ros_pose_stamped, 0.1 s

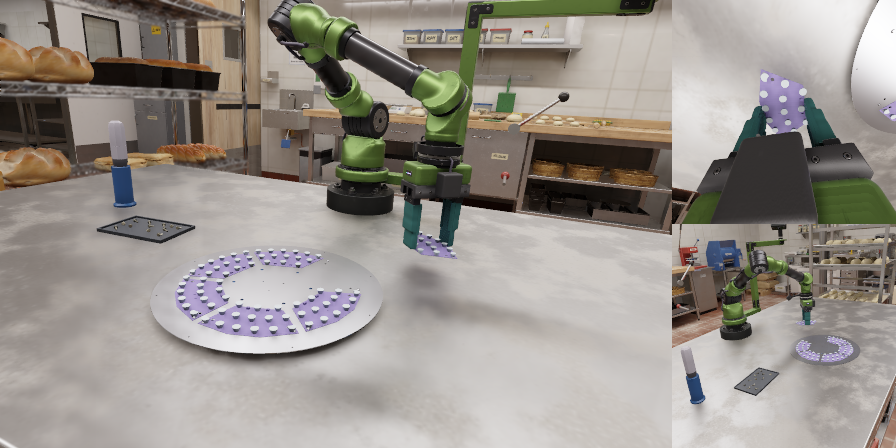R 310 228 52, 0 0 -100, 65 -76 0, 56. Camera 933 319 263, -88 -36 -30, -39 92 5
pose: {position: {x: 0.3101, y: 0.2280, z: 0.0522}, orientation: {x: -0.937, y: -0.349, z: 0.001, w: 0.001}}
gripper: {position: 0.0560}

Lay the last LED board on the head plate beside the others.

pose: {position: {x: 0.3478, y: 0.1933, z: 0.0532}, orientation: {x: -0.931, y: -0.365, z: 0.001, w: 0.001}}
gripper: {position: 0.0540}
